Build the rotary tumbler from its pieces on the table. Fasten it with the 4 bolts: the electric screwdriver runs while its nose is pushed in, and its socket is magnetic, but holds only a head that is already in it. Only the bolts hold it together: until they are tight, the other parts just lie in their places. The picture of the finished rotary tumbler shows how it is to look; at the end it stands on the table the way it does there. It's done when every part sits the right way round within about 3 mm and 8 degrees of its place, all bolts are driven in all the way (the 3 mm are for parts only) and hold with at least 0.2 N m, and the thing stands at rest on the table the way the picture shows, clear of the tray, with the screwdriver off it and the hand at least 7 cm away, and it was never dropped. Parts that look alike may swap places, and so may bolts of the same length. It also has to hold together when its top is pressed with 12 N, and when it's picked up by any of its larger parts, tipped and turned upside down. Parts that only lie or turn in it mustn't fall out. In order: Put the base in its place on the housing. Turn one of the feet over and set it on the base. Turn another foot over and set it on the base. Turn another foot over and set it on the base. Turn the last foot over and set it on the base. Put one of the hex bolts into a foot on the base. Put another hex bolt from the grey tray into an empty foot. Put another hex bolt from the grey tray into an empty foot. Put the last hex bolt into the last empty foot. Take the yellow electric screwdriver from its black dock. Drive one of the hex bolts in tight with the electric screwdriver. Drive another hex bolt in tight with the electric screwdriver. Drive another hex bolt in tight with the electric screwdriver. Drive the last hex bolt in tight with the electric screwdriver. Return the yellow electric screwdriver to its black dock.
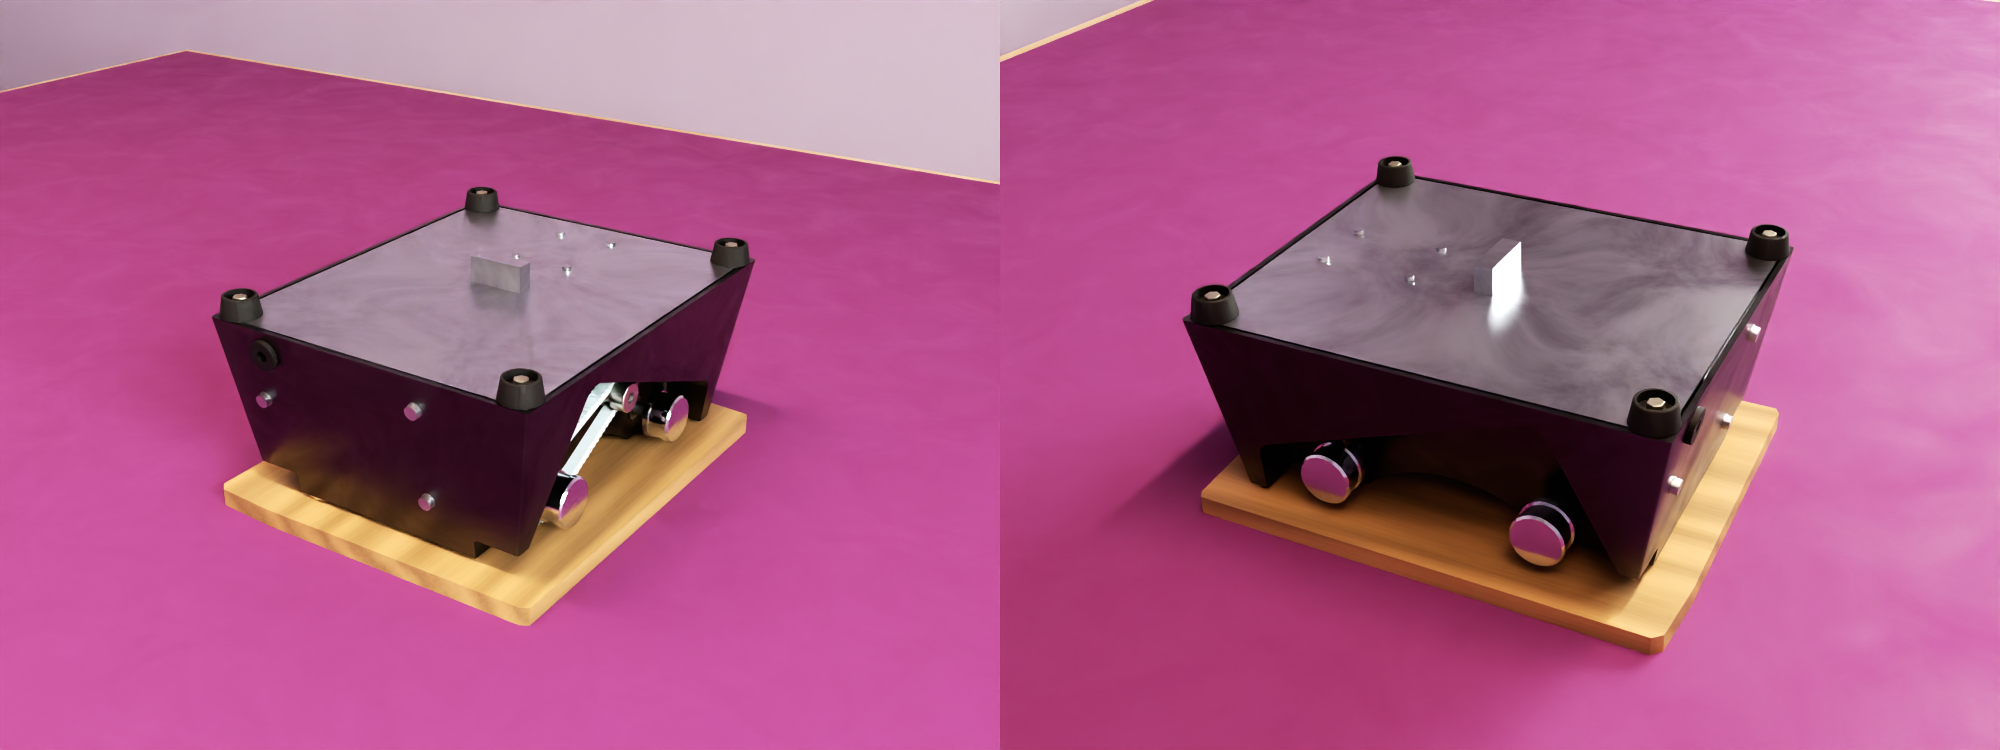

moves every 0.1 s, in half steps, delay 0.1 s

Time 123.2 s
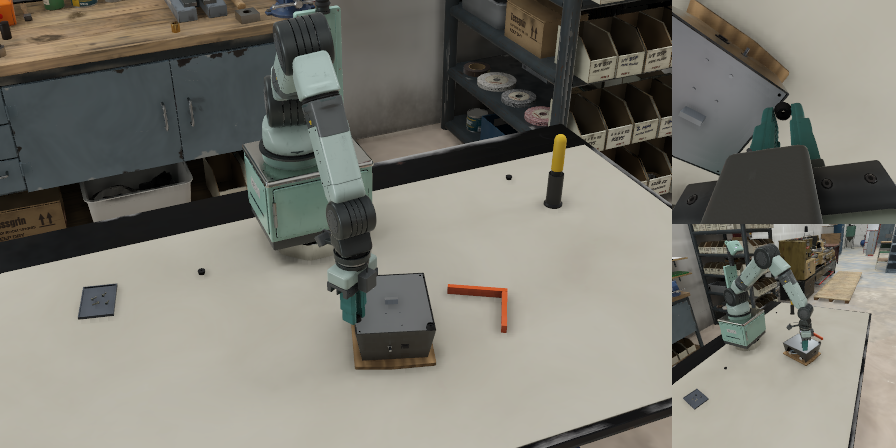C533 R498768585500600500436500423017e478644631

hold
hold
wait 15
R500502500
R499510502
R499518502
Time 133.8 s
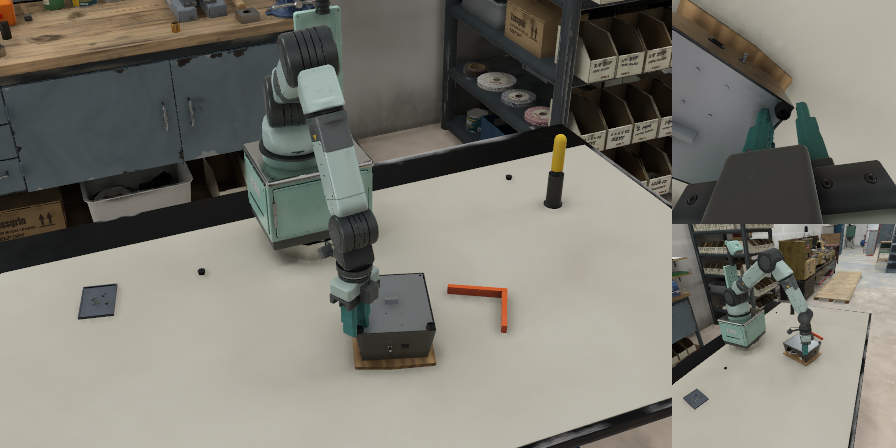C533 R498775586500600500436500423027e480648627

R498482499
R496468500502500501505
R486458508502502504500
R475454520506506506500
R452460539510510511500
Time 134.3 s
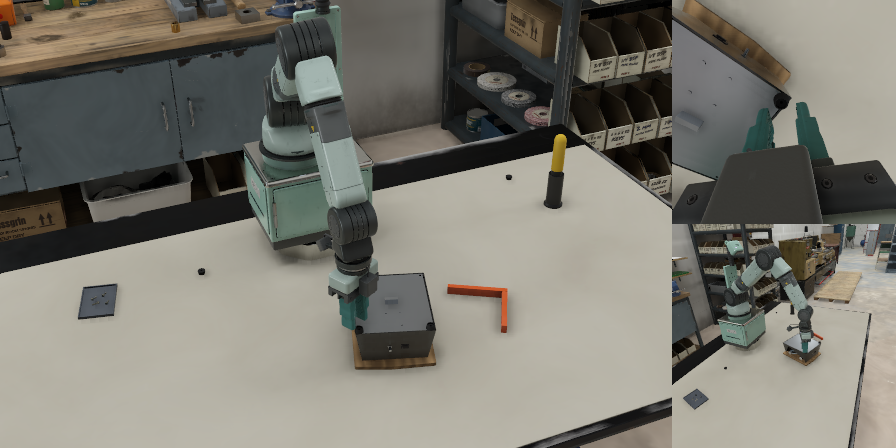C533 R496768587498600501435500424032e478642632

R430470556513512514500
R420482567514514515500
R416492569516514516500
R415496573517514515500
R413492581517514515500
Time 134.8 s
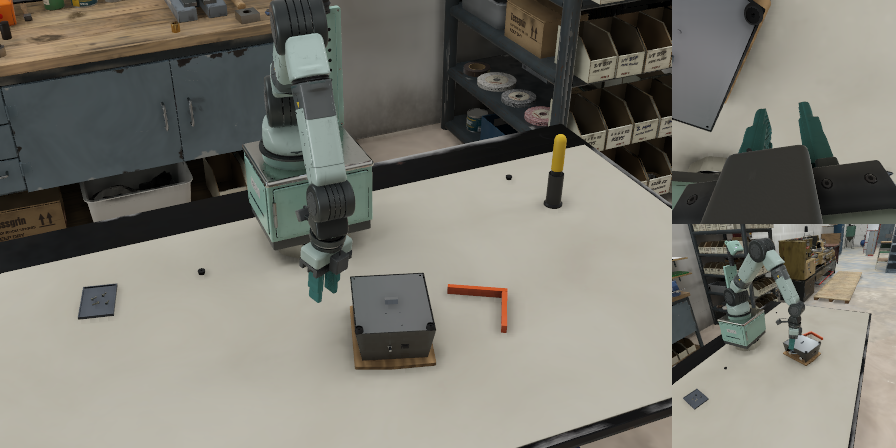C533 R480762600488599512427500431032e476636637

R413494581515514514500
R416500576515512514500
R413504577516512512500
R418502573516512512500
R417504574516514512500
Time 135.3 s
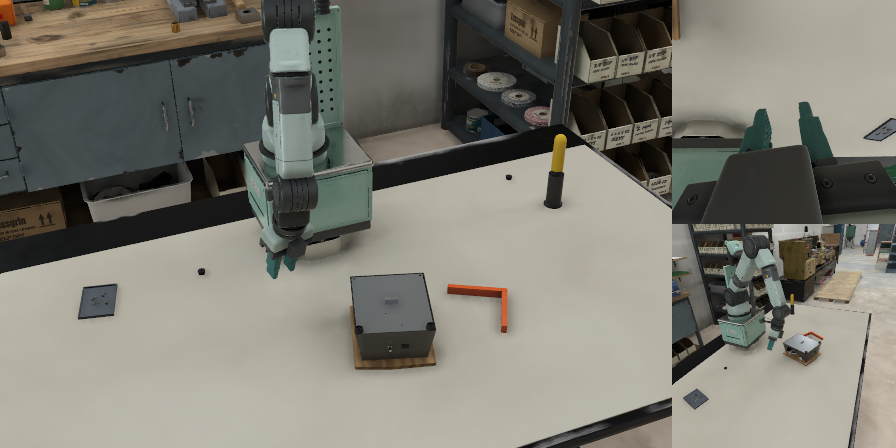C533 R456762623479593529419500441032e469633640

R419508575516514512500
R423514576517512510500
R428518576517512510500
R427520573517512510500
R422522577517512510500
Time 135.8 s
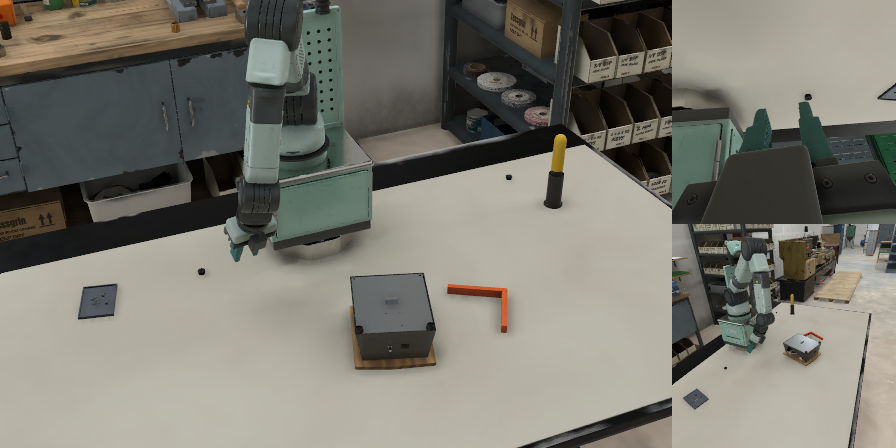C533 R436765642475586545413500451032e463638635

R422528577517512510500
R429532574517512510500
R434540573518512508500
R438548570517512507500
R448558558513510505500
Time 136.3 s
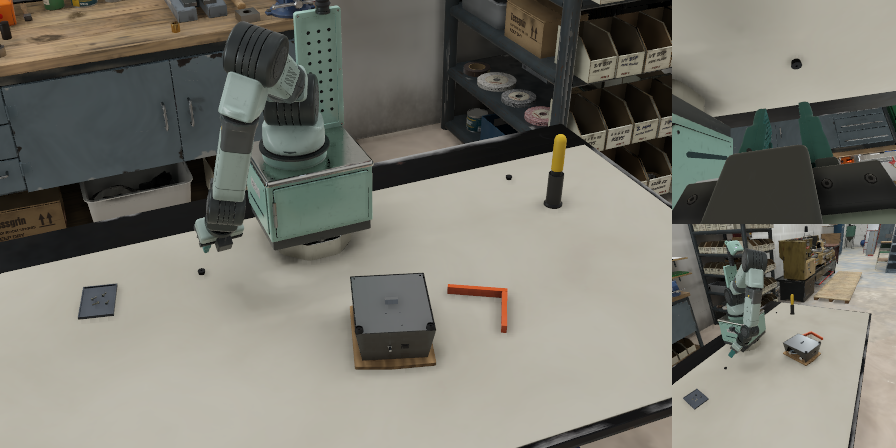C533 R417773662475575561408501461032e453653624

R457566546510508506500
R473562526
R486552513
R495532501500500500500
R499516497
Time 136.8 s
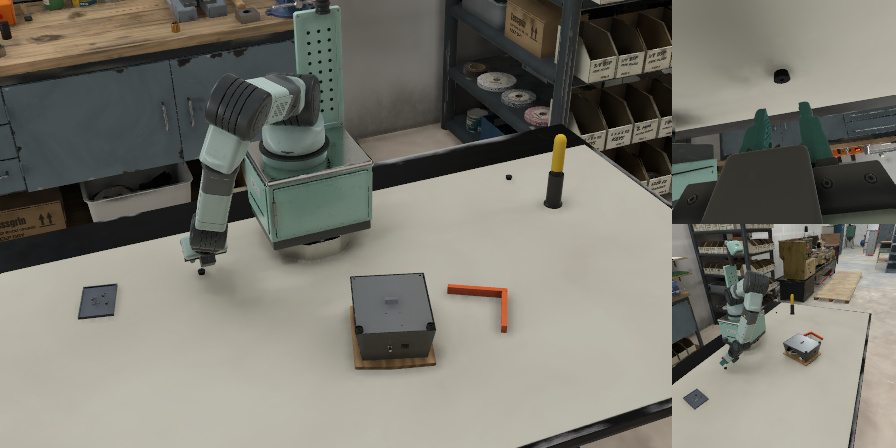C533 R409787671476571566406500466032e447669617

hold
hold
R498500499
hold
R500500500
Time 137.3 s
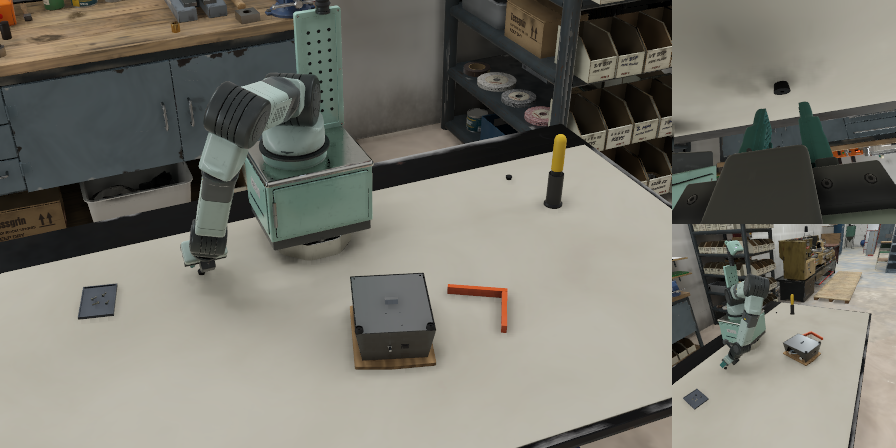C533 R409789670476571567406500466032e446671616

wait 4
R500500500500500500496
R500504500
R500508500
R498516499
R496522500500500500497
R497520501
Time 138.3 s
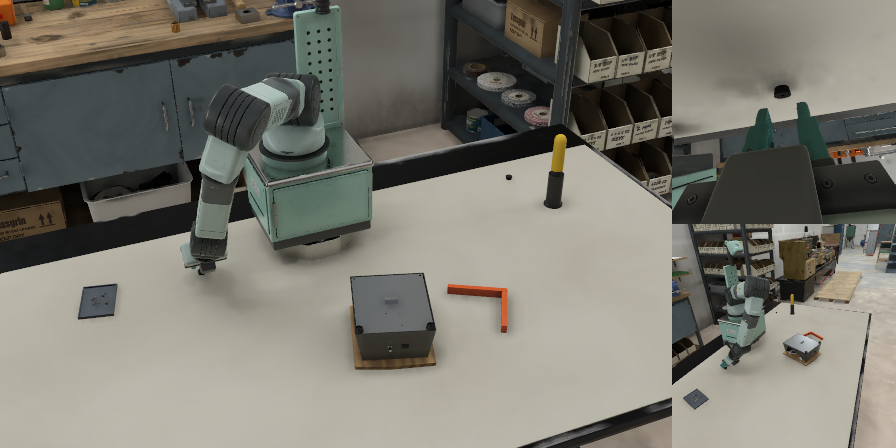C533 R408791670476571566406500466028e446673615

R500514500
hold
R500504500
R500502500500500500496
hold
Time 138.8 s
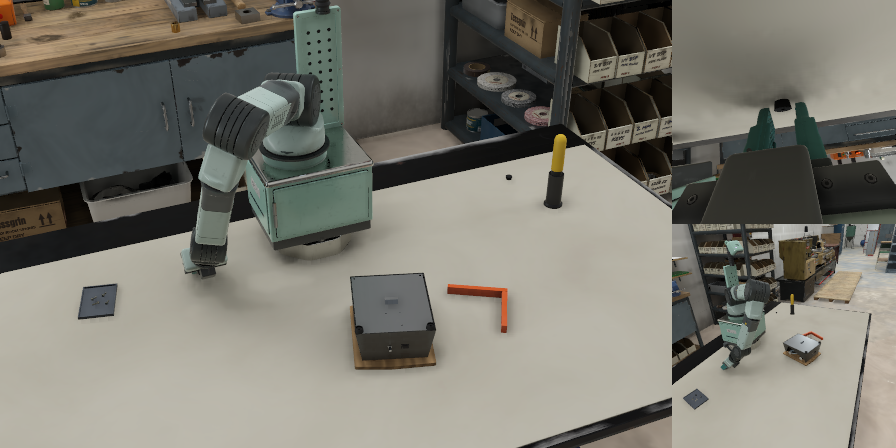C533 R408794670476571567406500466025e446676614

R500500500500500500496
hold
R500500500500500500496
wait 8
R498498499494500499500
R498496499487500495500
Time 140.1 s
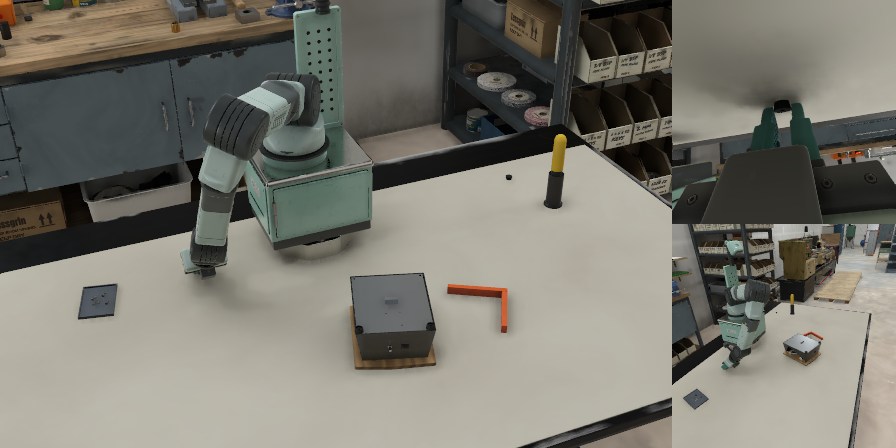C533 R408794670476571566406500466017e445676615

R499496502469500489500
R499500502450500482500
R499502502439500478500
R499504502435500476500
R502504501440500476500
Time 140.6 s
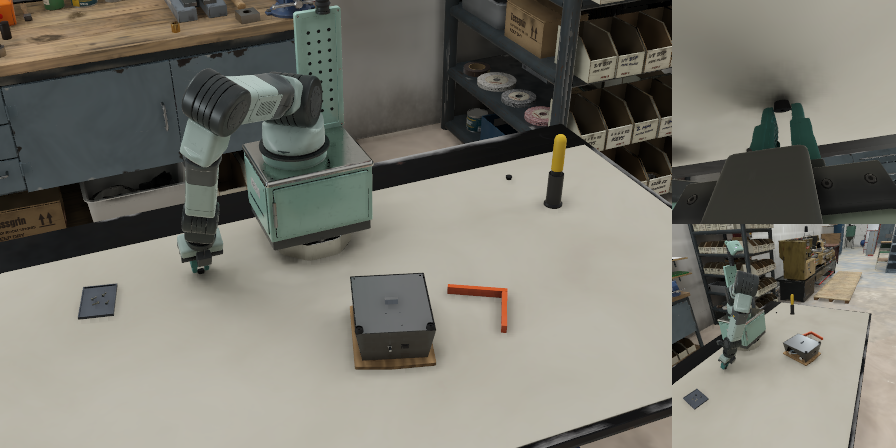C533 R408794670485590541406499466017e434665622

R501504498447500480500
R499504502461500487500
R496504507476500490500
R498504511
R496504514
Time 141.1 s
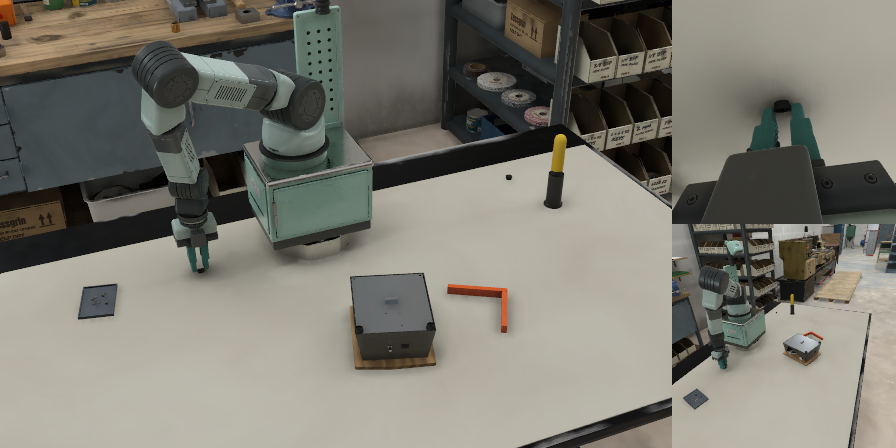C533 R407795671499600502406500466017e410660641

R495504516500500500500
R493506517
R494506515
R494506515
R494508518
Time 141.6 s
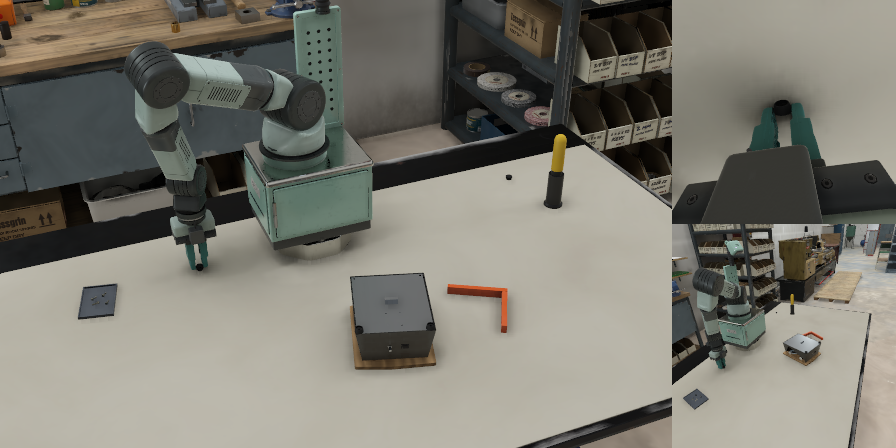C533 R406796675500600500406500466018e406662644

R494508515
R496506511
R498502508
hold
R499500502500500500515
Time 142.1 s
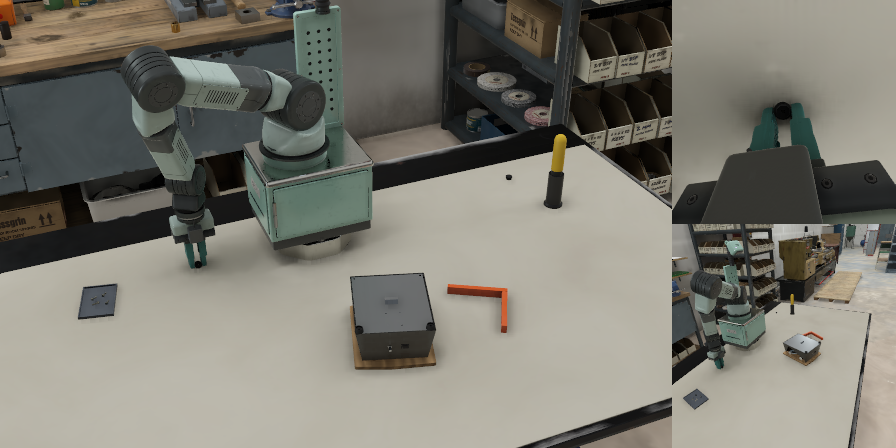C533 R405798678500600500406500466017e404664644

R500500500500500500511
hold
hold
hold
hold
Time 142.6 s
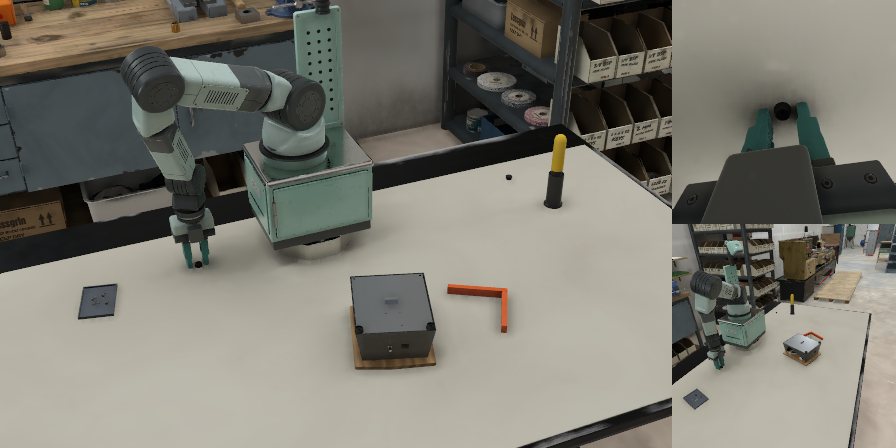C533 R405798678500600500406500466028e403665644

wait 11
R499500502500500500495
hold
hold
R500500500500500500495
hold
R500500500500500500495
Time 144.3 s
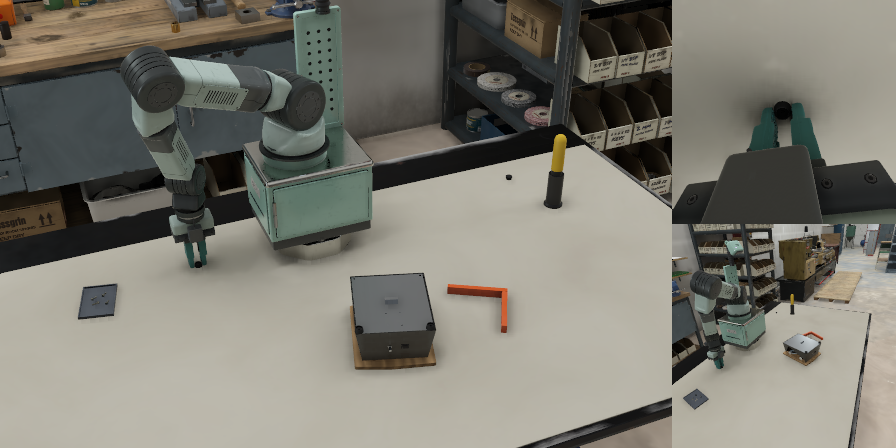C533 R405798678500600500406500466018e403665645

hold
R500500500500500500495
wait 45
R501496498
R499488497
R499460497
R499430497
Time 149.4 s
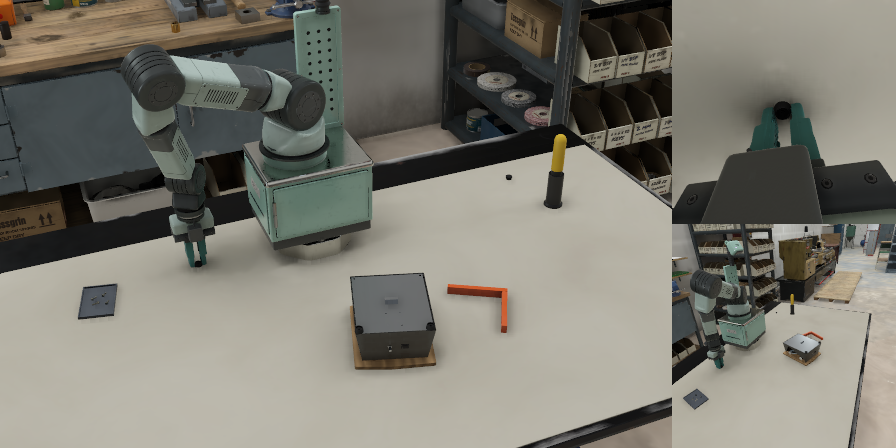C533 R405797678500600500406500466017e404663645

R499408497
R499424497
R498460499
R500492500501500498500
hold
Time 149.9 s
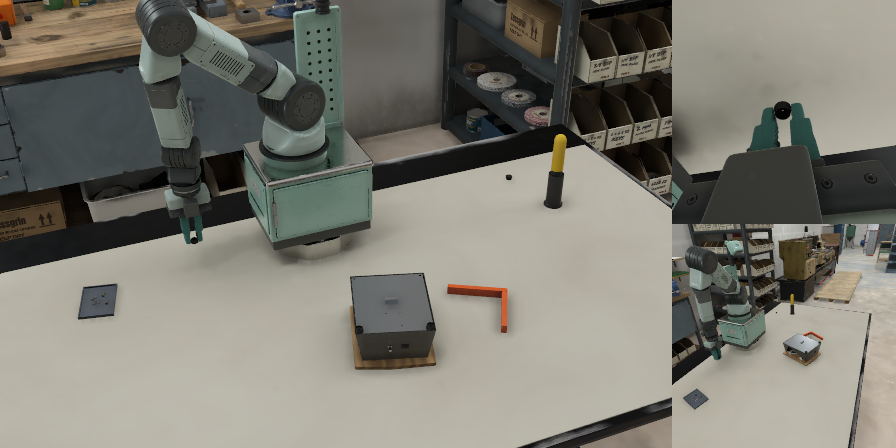C533 R405780677500600500406500466017e411641660

hold
hold
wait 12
R500498493
R500496484
R502494473
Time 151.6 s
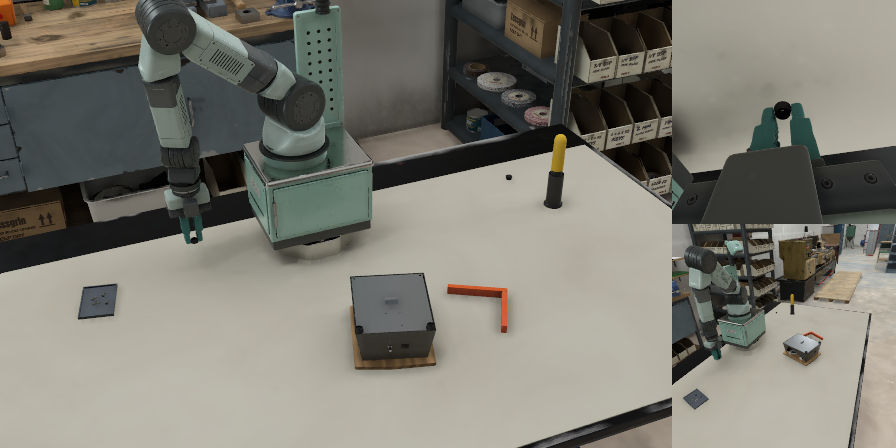C533 R405779676500600500406500466017e411641660

R503494463
R507492453
R512488444
R518486437
R529482419
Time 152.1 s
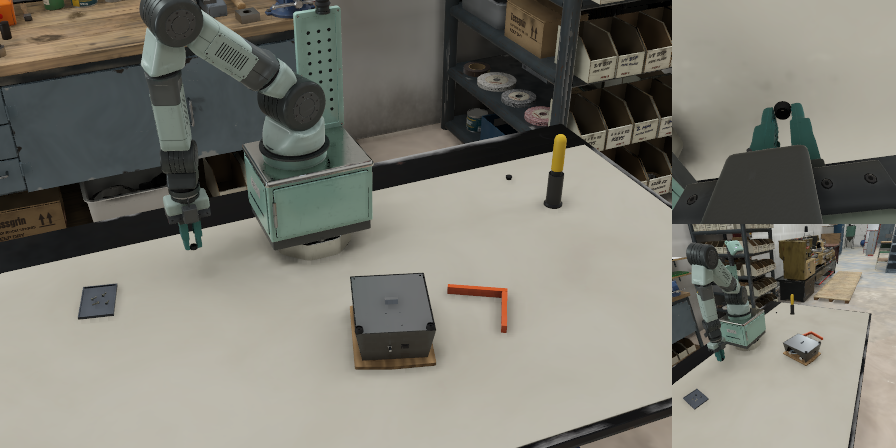C533 R406778667500600501406501466017e414638661

R551476398
R572470389e559478470
R587472398
R596474410498500499500
R594476430
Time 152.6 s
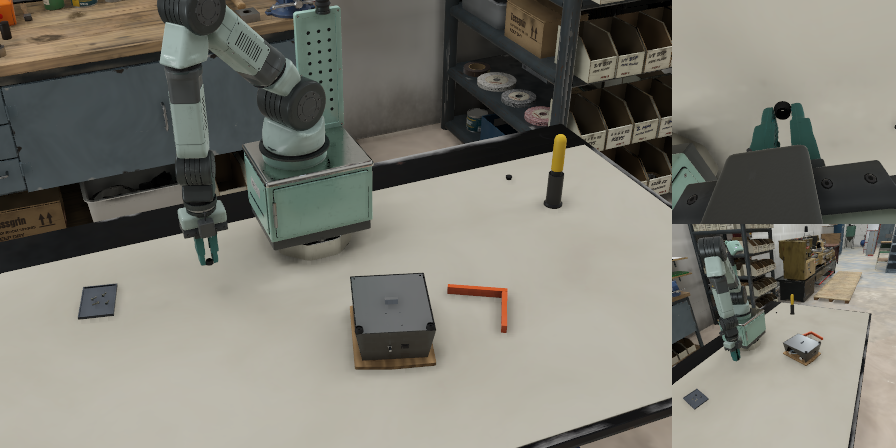C533 R421771642500600501406500466017e427632656

R596476443500502500500
R597476452e584484479
R598478462
R600478471498500499500
R599480481e576486500
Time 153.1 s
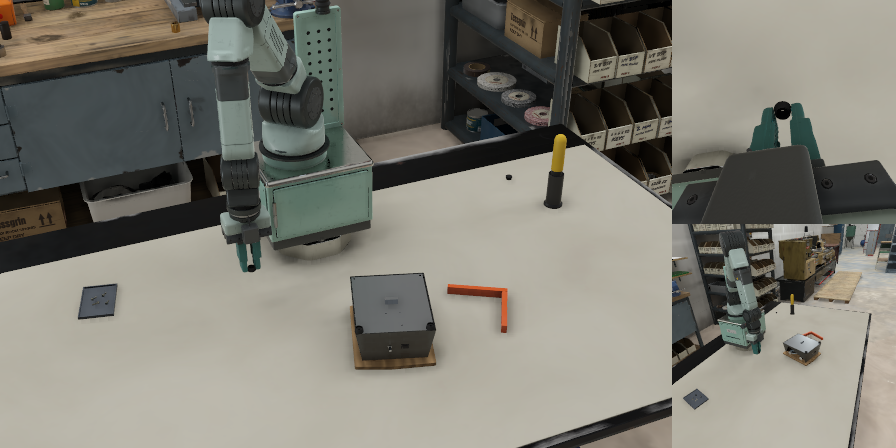C533 R446765627500600500406500467017e447628650

R595482488
R594482494
R588482500e567488516
R582482506
R578484509
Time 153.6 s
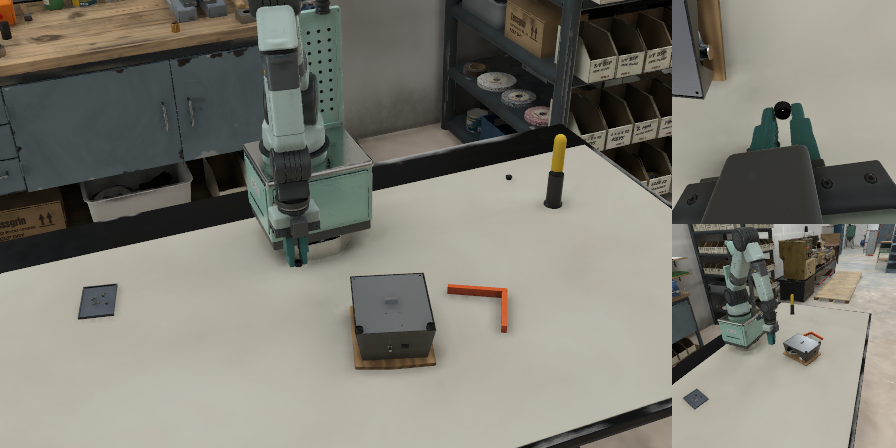C533 R473760624500600500406500467017e470624653

R572484512
R565486515
R555488516e538494522
R548490517
R543490514500498500500
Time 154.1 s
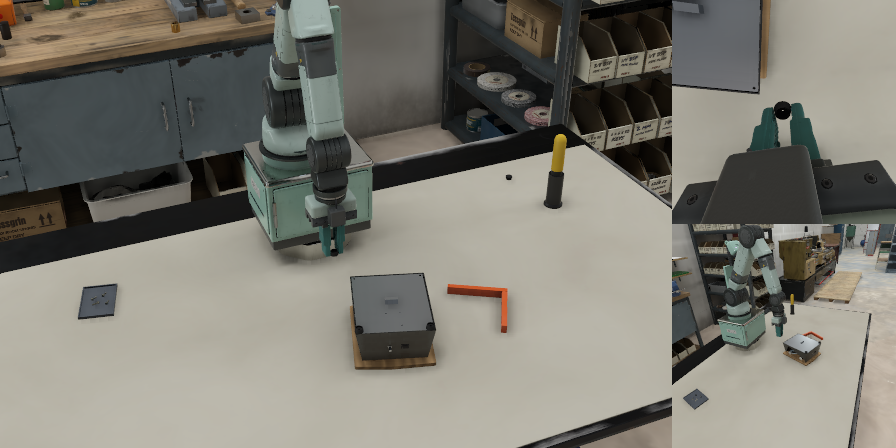C533 R490756628500600500406500467017e480622659

R534492513
R526494511
R518496508
R511498504
hold
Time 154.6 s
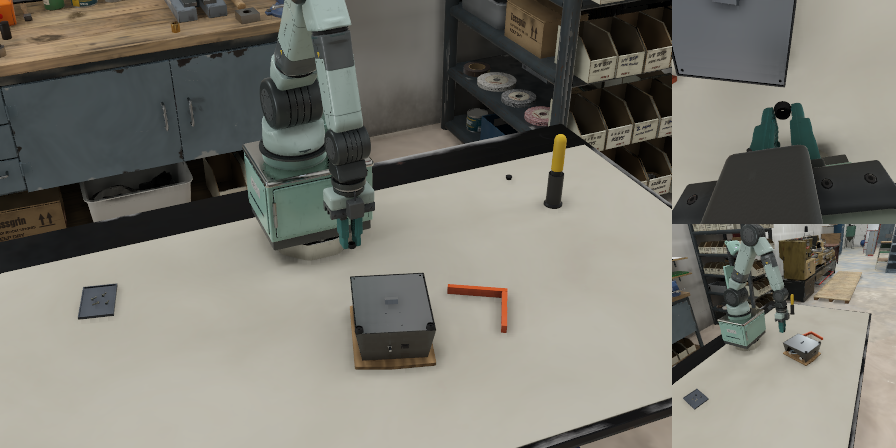C533 R497754631500600500406500466017e484621662

hold
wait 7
R498498499
hold
R498500499
R500510500
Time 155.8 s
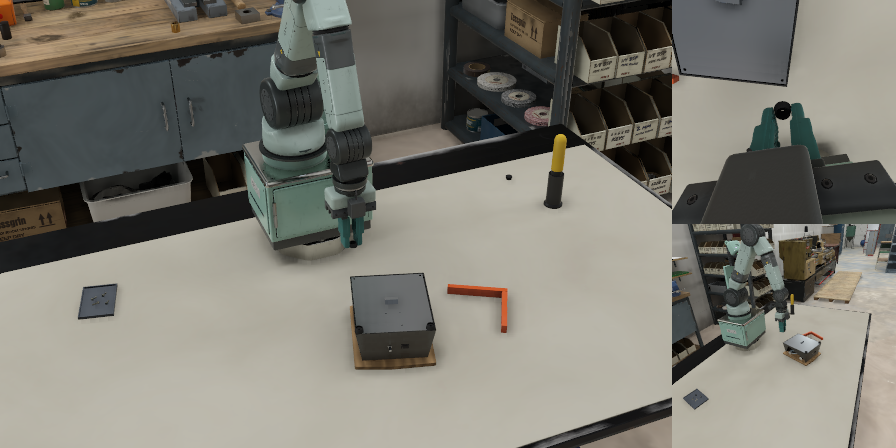C533 R497754631500600500406500466017e483621662

R499538502
R499564502503500499500
R497568501
R498558499500500500500
R500534500
